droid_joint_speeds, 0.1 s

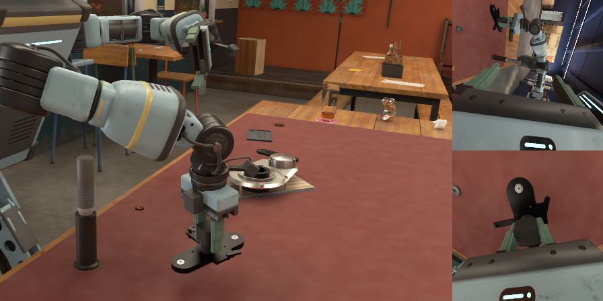R joints 114 18 -112 60 108 -66 -21, 625 -135 83, 0 14 -99, 85 -52 -8, 37. L joints 121 82 -95 119 159 -43 11, 441 219 359, 20 -95 -25, -6 -26 96, 110. Torso joints 424. Base. Camera 913 -991 532, -28 91 -29, 95 31 6

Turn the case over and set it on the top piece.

[-0.08, 0.49, 0.36, 0.43, 0.54, 0.37, 0.34, 0.78, -0.02, 0.00, -0.01, -0.01, 0.01, 0.00, -0.02, 0.00, 0.005, 0.000, 0.000, 0.00]
